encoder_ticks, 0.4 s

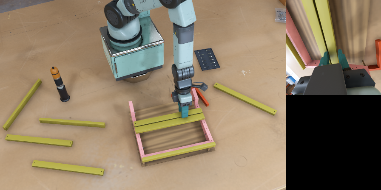R joints -28 46 -7 126 25 -3 96, 389 102 72, 21 -3 -98, -97 12 -21, 32. Camera 1105 -281 1219, -60 17 -78, 33 94 -5
1732,2575,1971,3484,2330,2016,3136,32

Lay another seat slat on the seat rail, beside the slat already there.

1724,2563,1963,3488,2332,2027,3135,32
